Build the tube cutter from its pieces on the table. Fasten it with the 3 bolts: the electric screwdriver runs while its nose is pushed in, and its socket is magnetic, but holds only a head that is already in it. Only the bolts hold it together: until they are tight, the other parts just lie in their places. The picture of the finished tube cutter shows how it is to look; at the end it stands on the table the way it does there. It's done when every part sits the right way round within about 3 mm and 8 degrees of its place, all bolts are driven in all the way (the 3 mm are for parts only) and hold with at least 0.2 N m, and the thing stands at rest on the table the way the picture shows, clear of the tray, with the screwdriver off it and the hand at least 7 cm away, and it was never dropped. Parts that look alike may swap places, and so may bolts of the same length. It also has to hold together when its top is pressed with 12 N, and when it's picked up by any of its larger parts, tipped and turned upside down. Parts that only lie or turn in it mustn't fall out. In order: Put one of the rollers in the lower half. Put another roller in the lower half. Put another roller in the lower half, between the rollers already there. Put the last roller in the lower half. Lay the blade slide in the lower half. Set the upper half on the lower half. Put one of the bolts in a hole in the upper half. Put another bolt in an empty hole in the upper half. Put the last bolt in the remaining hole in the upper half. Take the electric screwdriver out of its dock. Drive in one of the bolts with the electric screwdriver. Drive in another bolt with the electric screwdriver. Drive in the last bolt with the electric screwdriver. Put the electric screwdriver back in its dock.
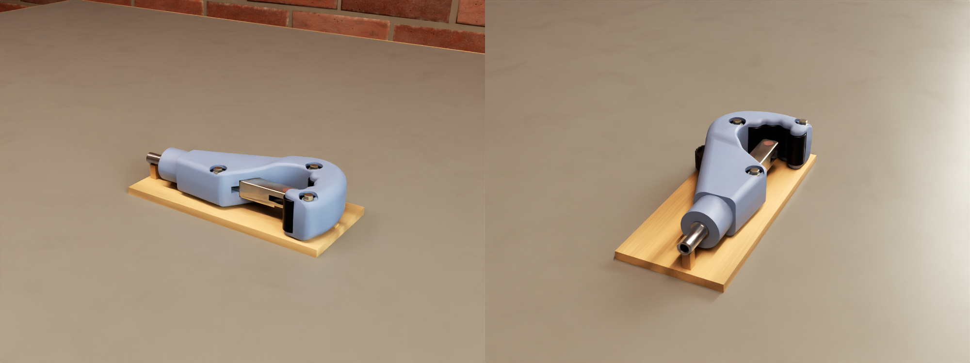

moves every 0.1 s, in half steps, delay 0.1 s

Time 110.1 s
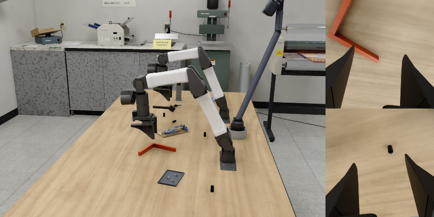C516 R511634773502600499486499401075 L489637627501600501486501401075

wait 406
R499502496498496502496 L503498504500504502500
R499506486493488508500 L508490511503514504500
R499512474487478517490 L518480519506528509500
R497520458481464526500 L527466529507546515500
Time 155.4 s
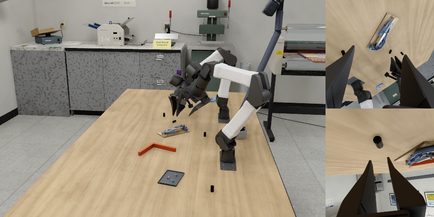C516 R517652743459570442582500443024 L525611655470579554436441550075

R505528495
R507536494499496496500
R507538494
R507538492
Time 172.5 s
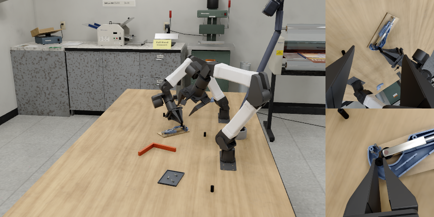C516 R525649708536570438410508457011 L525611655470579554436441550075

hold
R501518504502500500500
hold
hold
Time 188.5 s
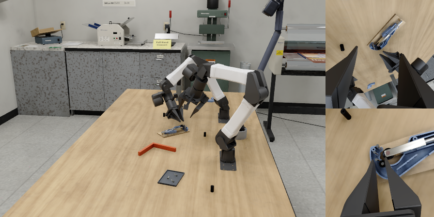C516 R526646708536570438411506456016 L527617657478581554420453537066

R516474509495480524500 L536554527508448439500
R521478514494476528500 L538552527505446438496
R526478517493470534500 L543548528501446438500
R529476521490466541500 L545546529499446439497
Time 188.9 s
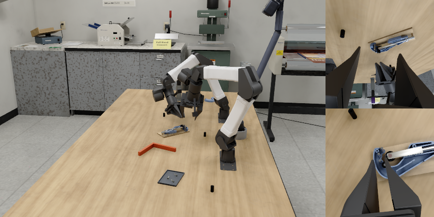C516 R527641710533572439415494447016 L532625661490584553401484507058

R528472527490460549500 L545542529498446439500
R528472529489454555506 L545540527496444440496
R527472533490450559500 L543536528491444438500
R526474535492448561500 L543532528489446439496
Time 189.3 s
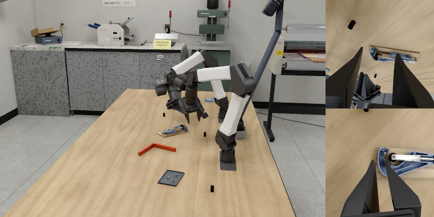C516 R532637713526576441434470431018 L539632666503585552405519474051

R525478540492448561500 L543528530487446439500
R523480542494448560500 L541524532486446442496
R521482541496446560500 L539522533484444442500
R518482539498446560500 L538522533482444442496
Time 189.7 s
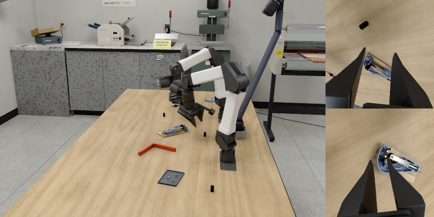C516 R536633719516580443472448419022 L546636671516585550430546445043

R514484540500446559500 L536522533480444441500
R512486540502446559504 L534520534476446442497
R511486541504444558500 L530520535474446442500
R507486542506444558500 L527520533472446445496
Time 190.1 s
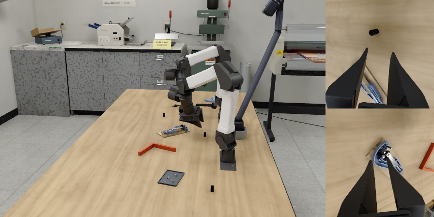C516 R538630725506584445518445418024 L551639677528583548470555422036

R504486540508444558500 L523520532472448446500
R504484540510444557500 L520520528473450448496
R502482538510444559500 L517518525472454453500
R500480537512444559500 L515518523473460457500
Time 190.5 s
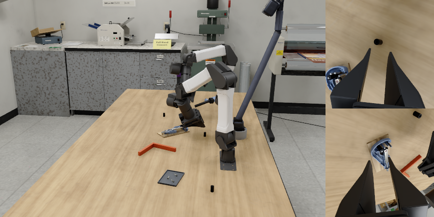C516 R539627732495585448560461430026 L555642682539580546512545411028

R497480535514444556500 L512518520476466462500
R495478534518446556503 L512518518479470466496
R495476534520446555500 L510516516479472470500
R494474532522446555500 L509514514480476472500
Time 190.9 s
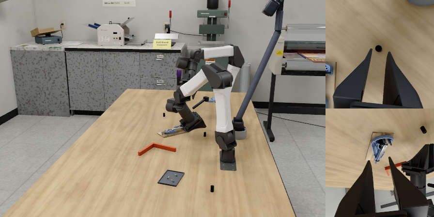C516 R539624737483585451588491454029 L556644686546577544540526412024

R496474527522446555500 L506514511483478475500
R495474526523450550500 L506512509485480479500
R498476521522456546500 L506508509488486482500
R496476519521462541500 L505508505491490488500
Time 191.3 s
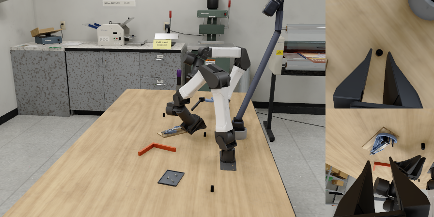C516 R538619742471584453596524484029 L556646688551575543554511417024

R497478517520466537500 L505506503
R499480513519468533500
R499482513518472529500
R498482511518474527500
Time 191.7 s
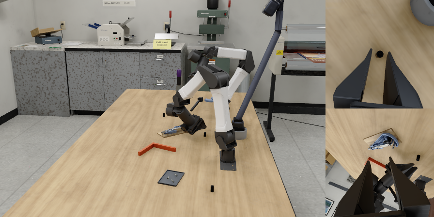C516 R538615745462581456589546508029 L556647689552574543558506419024

R500484508516478525500
R502488508513482522500
R501492506512486516500
R500494502508490511500
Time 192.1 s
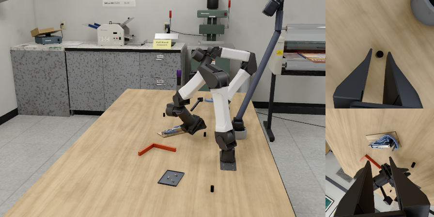C516 R538612746457579457579556524029 L556647689552574542558506419024

R498498502
hold
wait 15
L504506501
L504512499497500496500
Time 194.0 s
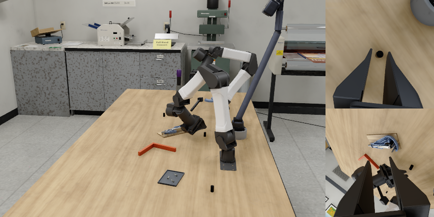C516 R538611746455579458576559529029 L557647689552574542558506419024

L505518497
L505526497495500497500
L507534496496500499500
L505536495
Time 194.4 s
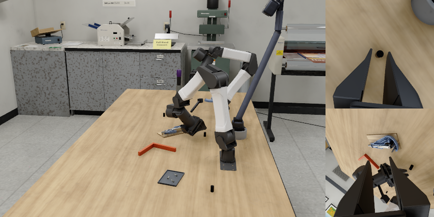C516 R538611746455579458576559529029 L557649689552574542558505419024

L505536495496500501500
L505532495
L505528495
L505524495496500499500
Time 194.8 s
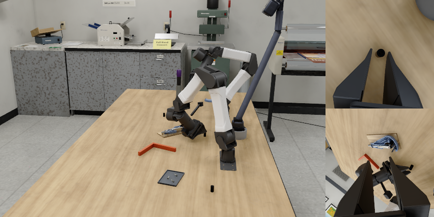C516 R538611746455579458576559529029 L557653689552575542558505419024

hold
L504514497
hold
hold
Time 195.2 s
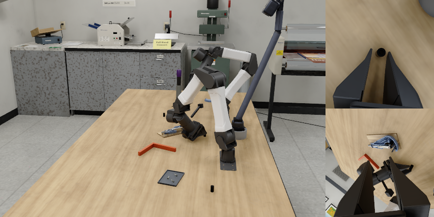C516 R538611746455579458576559529029 L557655688552575541558505419024

L503510495496500499476
hold
hold
hold
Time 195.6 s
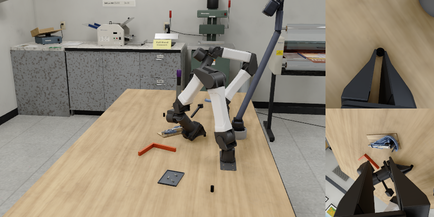C516 R538611746455579458576559529029 L557656688552575541558504419012

L504508497
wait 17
L502502498
L498488500498500502500
L496474503
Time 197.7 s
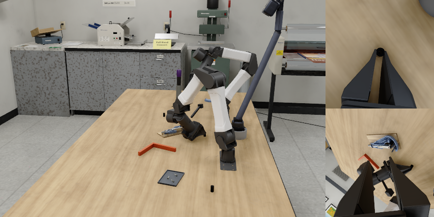C516 R538611746455579458576559529029 L557656688552575541558504419011

L497458507499500504500
L497452507498500509500
L497460505492502512500
L498474500487504515500
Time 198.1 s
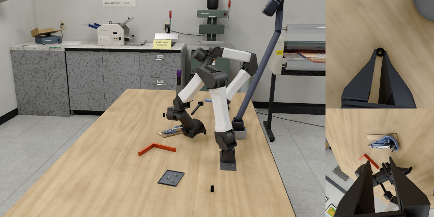C516 R538611746455579458576559529029 L557651688552576540558503419011

L498486498479506519500
L497492496475508526500
L495494495470510531500
L490494490465512538500
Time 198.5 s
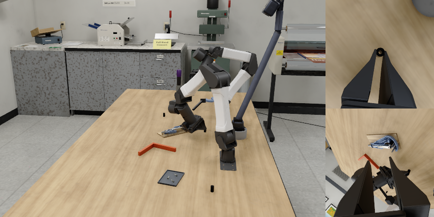C516 R538611746455579458576559529029 L557649687545585528555499417011

L485500487460514545500
L476506485458514554500
L469510488460516562500
L462510494462516565500
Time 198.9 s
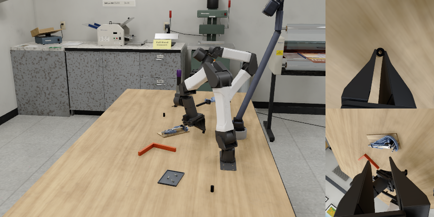C516 R538611746455579458576559529029 L555650685524597504549491413011

L457510501465518569500
L453506508472518571500
L453504520478520572500
L453504530485520573500
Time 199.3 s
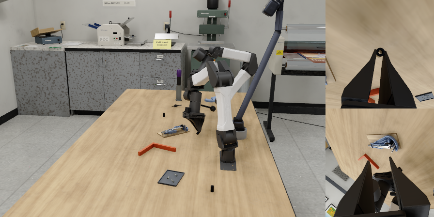C516 R538611746455579458576559529029 L549652683484597482544491411011

L458512533489522574500
L465516536492522569500
L475518536496520560500
L483524528497516546500
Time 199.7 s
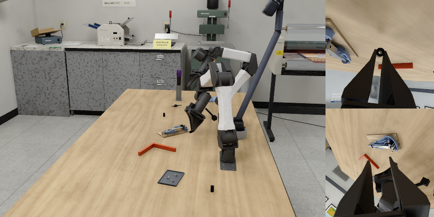C516 R538611746455579458576559529029 L541653688444580479534500406011

L491528516498512529500
L495530507
L496526503
L498522502
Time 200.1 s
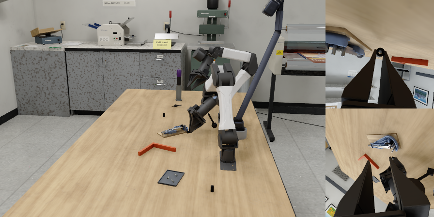C516 R538611746455579458576559529029 L539657692428567483527505404011

L500516500
L500510498496502503504
hold
L499506496496500503514
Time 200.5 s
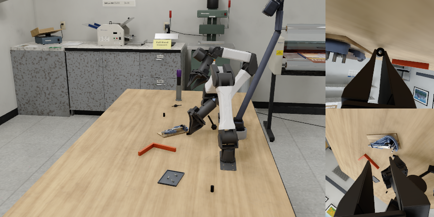C516 R538611746455579458576559529029 L539659692427567484527506404012

L499506496498500502504
L500500500498502502497
L499486504501502504500
L497474507503502504500
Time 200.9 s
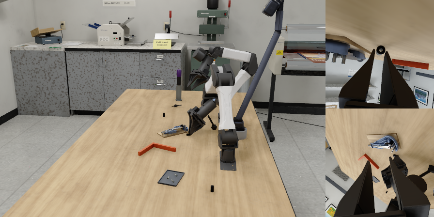C516 R538611746455579458576559529029 L539659692427567484527506404022

L497462507
L500454508
L500454510
L500462508
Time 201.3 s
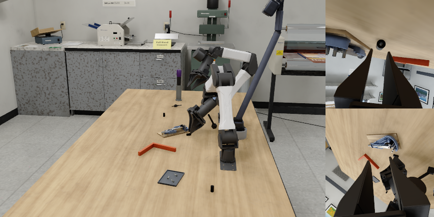C516 R538611746455579458576559529029 L539656692427566483527505404022

hold
hold
hold
hold
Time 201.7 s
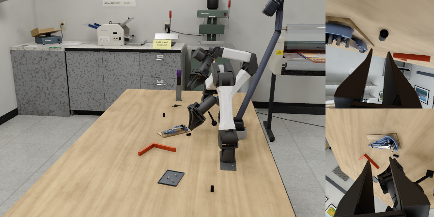C516 R538611746455579458576559529029 L539652692427566484527506404022

hold
hold
hold
hold
hold
hold
hold
hold
hold
hold
hold
hold
hold
hold
hold
hold
hold
hold
hold
hold
hold
hold
hold
hold
hold
hold
hold
hold
hold
hold
hold
hold
hold
hold
hold
hold
hold
hold
hold
hold
hold
hold
hold
hold
hold
hold
hold
hold
hold
hold
hold
hold
hold
hold
hold
hold
hold
hold
hold
hold
hold
hold
hold
hold
hold
hold
hold
hold
hold
hold
hold
hold
L501488504
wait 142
L498490502502500502500
hold
hold
hold
hold
hold
hold
hold
hold
hold
hold
hold
hold
hold
hold
hold
hold
hold
hold
hold
hold
hold
hold
hold
hold
hold
hold
hold
hold
hold
hold
hold
hold
hold
hold
hold
hold
hold
hold
hold
hold
hold
hold
hold
L500490502502502500500
L502488498496504493500
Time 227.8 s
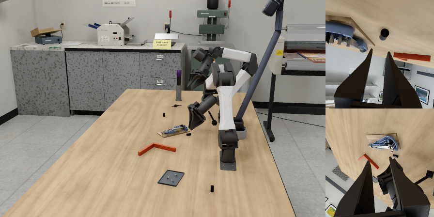C516 R538611746455579458576558529029 L539652693427566484527506404022

L504486491486510482500
L508480480475520468500
L511470473467528460500
L514462469464536452500
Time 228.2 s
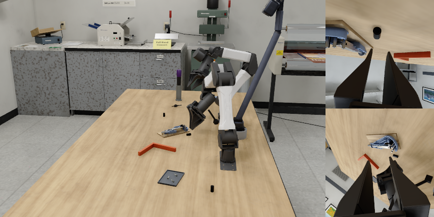C516 R538611746455579458576558529029 L540651690434572482519493402022

L518456468465544450500
L517450464469548447500
L517446464472550446500
L515444466477552448500
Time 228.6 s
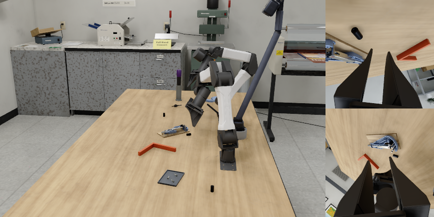C516 R538611746455579458576558529029 L543645684452585479488470405022

L514448469483556446500
L510456471487558448500
L507466476493560448505
L503476483500560451500
